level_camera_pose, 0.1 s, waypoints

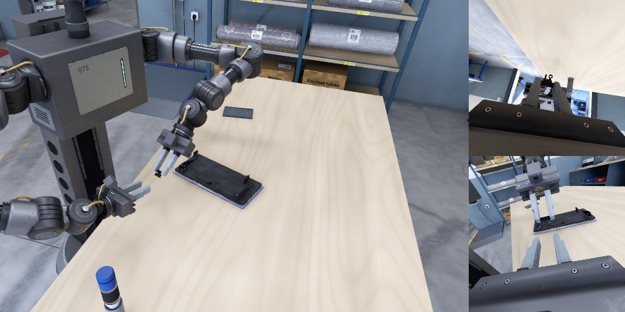R -237 685 758, 55 22 81, 82 0 -57, 27. L -191 665 822, -43 63 -65, 84 1 -55, 24. Base. Camera 1575, 3 59 81, 100 -6 0
R441671440555522581582500443027 L452666455457563435584501445024 B500500500

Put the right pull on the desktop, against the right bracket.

R436669432549547573583500444027 L462666460461570441589513456000
